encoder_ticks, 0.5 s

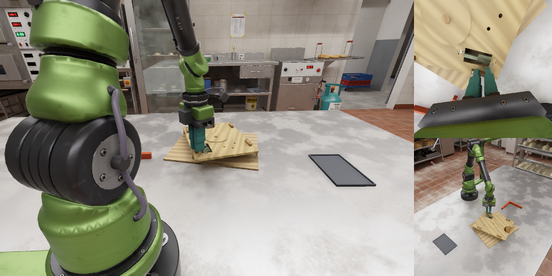R joints 21 18 3 123 -13 45 -156, 321 -107 58, 0 0 -100, -79 -61 0, 12. Camera -174 -122 314, 90 -2 -43, -3 -100 -1
2286,2258,2081,3449,1894,2556,274,12

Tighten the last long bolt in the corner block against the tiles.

2286,2258,2081,3449,1894,2556,274,5
